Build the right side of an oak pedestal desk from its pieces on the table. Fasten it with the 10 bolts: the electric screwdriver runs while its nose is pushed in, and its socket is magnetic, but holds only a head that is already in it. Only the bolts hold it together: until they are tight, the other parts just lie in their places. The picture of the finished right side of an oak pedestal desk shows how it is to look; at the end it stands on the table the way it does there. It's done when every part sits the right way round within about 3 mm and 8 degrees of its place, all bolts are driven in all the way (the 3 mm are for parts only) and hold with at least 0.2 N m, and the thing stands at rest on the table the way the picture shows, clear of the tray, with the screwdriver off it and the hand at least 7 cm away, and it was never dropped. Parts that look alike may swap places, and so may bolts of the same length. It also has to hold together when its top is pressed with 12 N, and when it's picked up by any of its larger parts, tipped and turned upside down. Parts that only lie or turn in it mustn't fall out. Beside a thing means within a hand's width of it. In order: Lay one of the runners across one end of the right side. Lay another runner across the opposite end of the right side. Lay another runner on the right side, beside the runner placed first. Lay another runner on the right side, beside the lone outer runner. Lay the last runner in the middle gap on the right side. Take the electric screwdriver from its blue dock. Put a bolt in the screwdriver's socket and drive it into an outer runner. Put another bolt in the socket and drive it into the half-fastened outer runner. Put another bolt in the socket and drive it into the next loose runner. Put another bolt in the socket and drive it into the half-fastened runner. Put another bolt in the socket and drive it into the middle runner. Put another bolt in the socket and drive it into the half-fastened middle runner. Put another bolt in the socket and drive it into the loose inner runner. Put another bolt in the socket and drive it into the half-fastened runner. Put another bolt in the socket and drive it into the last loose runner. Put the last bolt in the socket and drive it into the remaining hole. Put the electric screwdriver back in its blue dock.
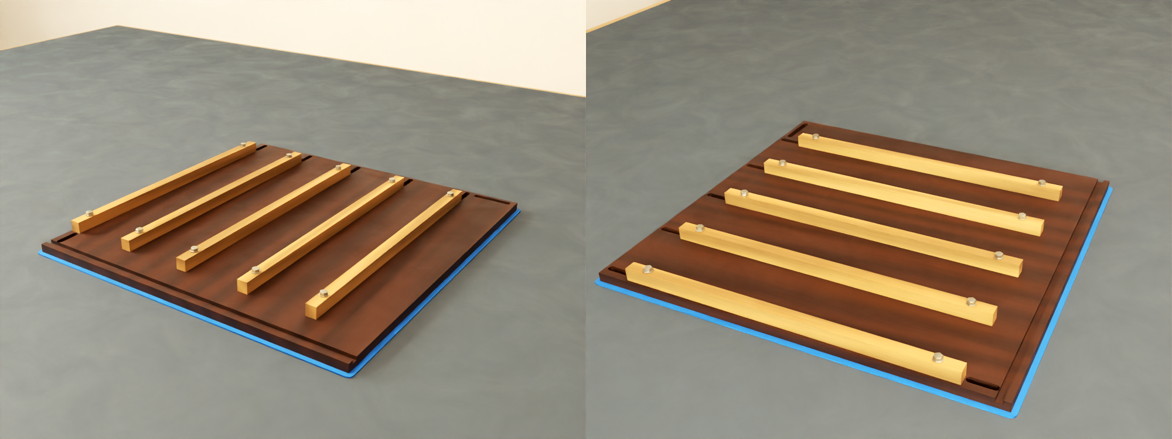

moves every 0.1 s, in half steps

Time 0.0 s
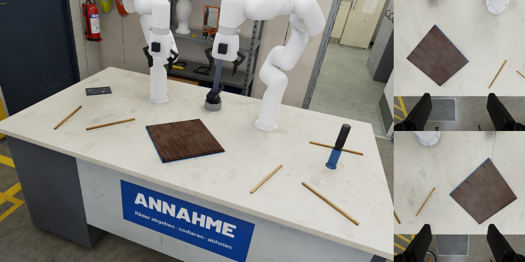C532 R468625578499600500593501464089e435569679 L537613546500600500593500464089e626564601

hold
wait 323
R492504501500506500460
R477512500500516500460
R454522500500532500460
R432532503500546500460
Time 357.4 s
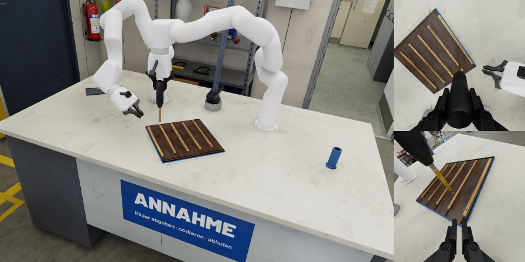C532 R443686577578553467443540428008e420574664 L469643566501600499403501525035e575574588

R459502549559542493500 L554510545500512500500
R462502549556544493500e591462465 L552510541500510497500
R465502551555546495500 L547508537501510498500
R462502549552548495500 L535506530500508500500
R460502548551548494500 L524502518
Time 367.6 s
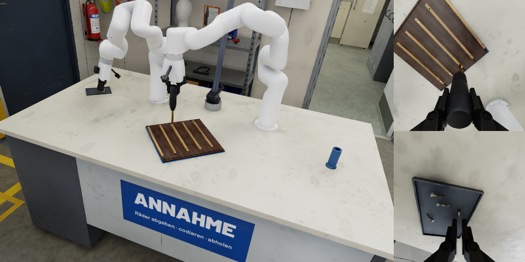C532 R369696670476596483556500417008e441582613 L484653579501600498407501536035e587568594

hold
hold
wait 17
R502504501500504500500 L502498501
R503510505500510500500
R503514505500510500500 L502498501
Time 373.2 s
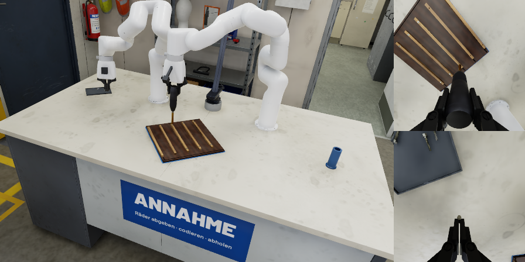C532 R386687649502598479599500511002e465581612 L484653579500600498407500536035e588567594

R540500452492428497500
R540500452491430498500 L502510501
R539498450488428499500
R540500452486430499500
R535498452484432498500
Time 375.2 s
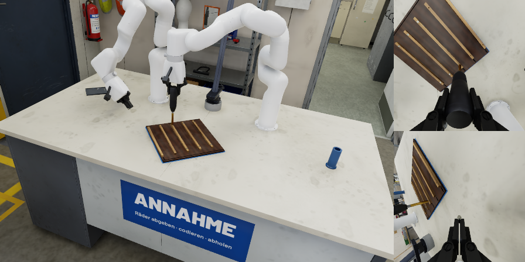C532 R427687597562572469431569524002e458564645 L484654579500600498407500536035e588567594

R537496453451448505500 L503510500
R537498453448450505500
R536500454448452505500e402514560
R540502452447454506500 L503512502
R538500451447456506500
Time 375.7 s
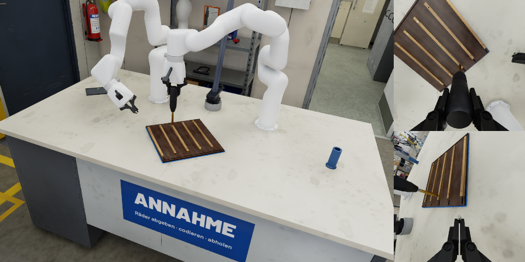C532 R438686585573560468432561459002e434567659 L484655579500600498407500536035e588567594

R540498452442456506500
R537498453441460507500e417544521
R539498454441462507500 L503510500
R538494451439464506500
R540498455442468506500
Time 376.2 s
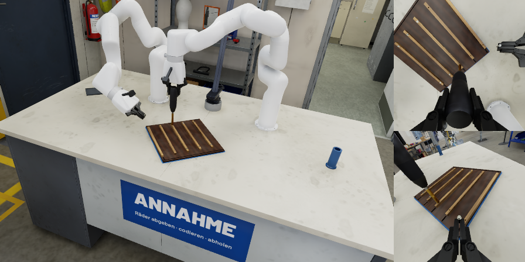C532 R447685573582548468452525416002e411580665 L484655579500600498407500536035e588567594

R542504459452476506500e443552491
R547510466466484504500
R547516473482492501500
R540518481494498501500 L502510501
R531516489499500502500
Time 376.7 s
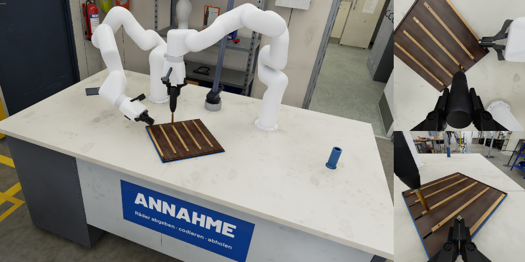C532 R459689564585541467464500407002e399592660 L484655579500600498407501536035e587567594

R521510493
hold
L502510501
hold
L504512501
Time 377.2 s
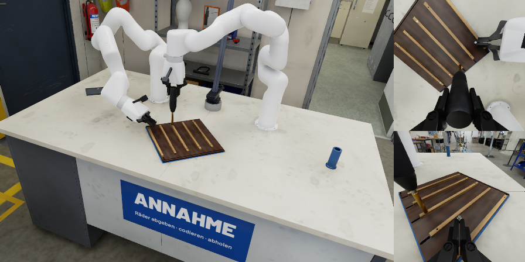C532 R461690563585541467464500407002e398593659 L484655579500600498407501536035e587568594

hold
hold
hold
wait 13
L503506500
L503494500
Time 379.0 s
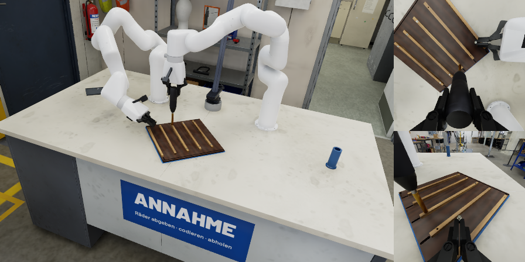C532 R461690563585541467464500407002e398593659 L484655579500600498407500536035e587567594

L503478500
L502462501
L500442500
L499440502
L500444500
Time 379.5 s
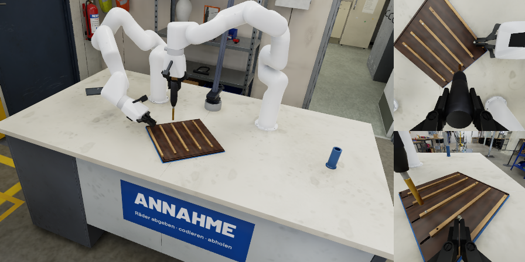C532 R461690563585541467464500407002e398593659 L485646579501600499407501536035e589567594

L498442499
L491448493500498500500
L473458479500494500500
L454470461500488500500
L439486448500484500500
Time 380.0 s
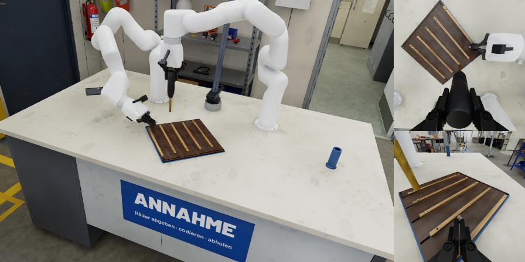C532 R461690563585541467464500407002e398593659 L480634575500600499405501531035e585569592

L434494445500482500500
L441496452500484500500
L452496460500486500500
L465494470499490502500
L478498483499494502500
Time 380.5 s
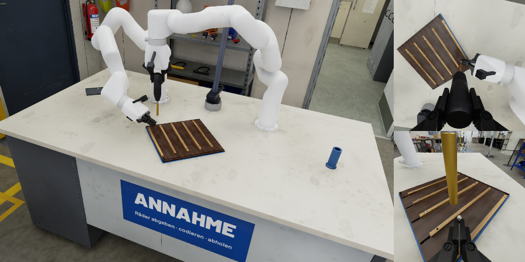C532 R461690563585541467464500407002e398593659 L466633564501600499402501519035e569579586

L489496494
L497496498
hold
hold
hold
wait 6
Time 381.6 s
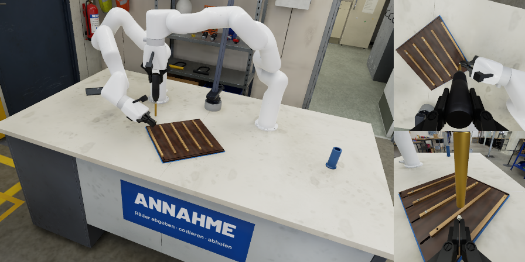C532 R461690563585541467464500407002e398593659 L465633562501600499401501517035e568579585

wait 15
L500506500
L499516502
L499526502
L500526503
L502520501
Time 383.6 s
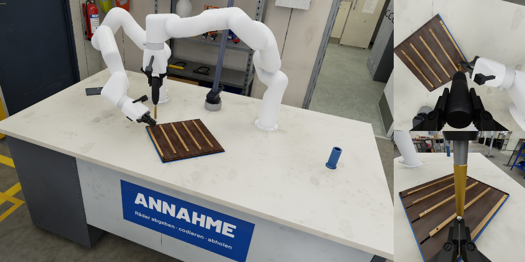C532 R461690563585541467464500407002e398593659 L464637563501600499401501517035e568579585

L502514501
L500506500
L500504500
L500502500500492500500
L502500501500480500500
